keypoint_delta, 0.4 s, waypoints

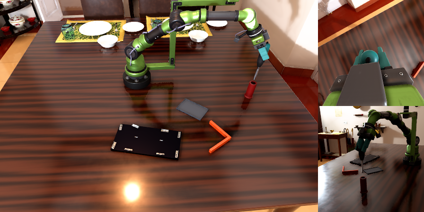R 514 590 955, 56 82 -13, -21 -1 -98, 40. Camera 865, 0 70 71, 100 0 0

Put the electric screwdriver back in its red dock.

R502561502498500492502500511
